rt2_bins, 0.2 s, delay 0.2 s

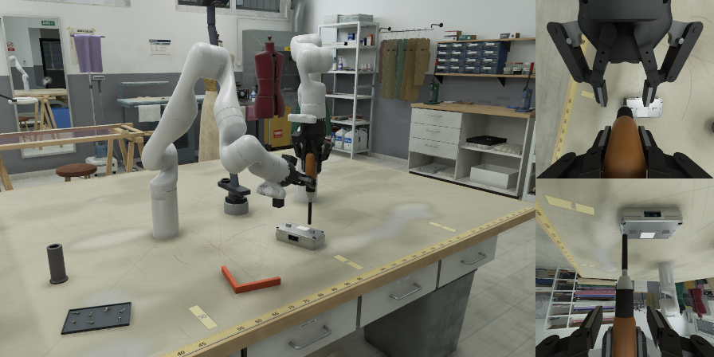R 483 -61 247, -27 86 -43, -95 -30 0, 58. L 469 -13 290, 0 0 -100, -96 -30 0, 36. Camera 1424 -866 599, -78 56 -27, 58 81 0

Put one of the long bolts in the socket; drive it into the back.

0 127 93 118 114 123 153 82 128 128 128 128 128 128 196
